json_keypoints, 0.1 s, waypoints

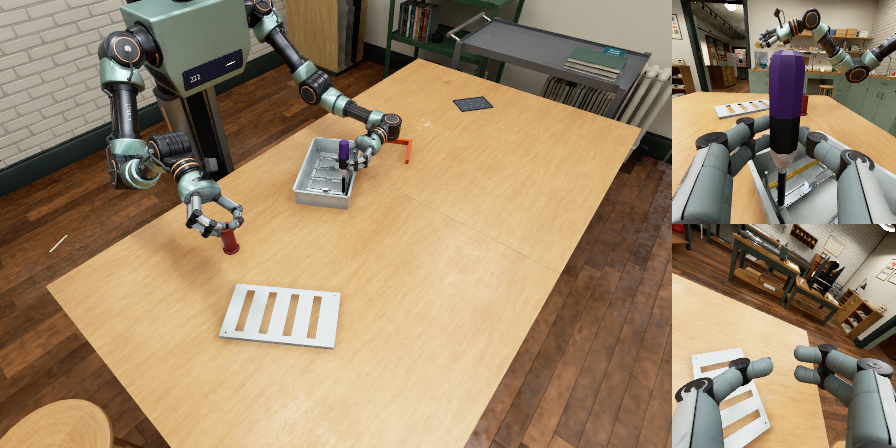R 701 -400 305, 92 -14 -36, 6 -87 49, 20, tips 0 -19 129, 12 18 131, -12 18 131. L 593 97 139, -2 -100 -5, -100 2 -1, 24, tips 0 21 145, 12 -20 146, -12 -20 146. Base. Camera 1217 -653 877, -46 52 -72, 75 66 -1
{"right": {"points": [590.4, -383.2, 347.9, 700.0, -382.8, 295.2, 702.2, -417.3, 314.4], "thumb": [0.0, -19.1, 129.0], "index": [11.5, 17.6, 130.8], "middle": [-11.5, 17.5, 130.8]}, "left": {"points": [595.3, 216.5, 145.6, 570.9, 97.2, 139.1, 614.9, 96.3, 139.7], "thumb": [0.0, 21.1, 145.4], "index": [11.5, -20.3, 146.2], "middle": [-11.5, -19.9, 146.2]}, "base": [0.0, 0.0, 0.000]}

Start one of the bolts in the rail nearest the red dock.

{"right": {"points": [590.3, -382.4, 348.3, 699.9, -382.4, 295.7, 702.1, -416.1, 314.6], "thumb": [0.0, -18.4, 129.0], "index": [11.5, 17.2, 130.7], "middle": [-11.5, 17.2, 130.8]}, "left": {"points": [596.0, 215.6, 141.5, 578.6, 96.1, 135.2, 608.5, 95.4, 135.7], "thumb": [0.0, -1.9, 135.7], "index": [11.5, -1.5, 139.4], "middle": [-11.5, -2.3, 139.5]}, "base": [0.1, 0.1, 0.000]}
